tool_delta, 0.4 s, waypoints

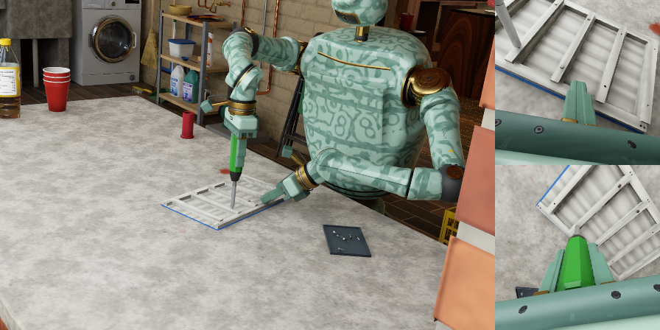R 18 505 1444, 0 100 0, -34 0 94, 31. L 105 630 1507, -70 64 32, 42 0 91, 0. Base. Camera 1415, 3 34 94, 100 -9 0

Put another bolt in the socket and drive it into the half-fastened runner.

R501499505500500500490 L498500502500499500500 B500500500
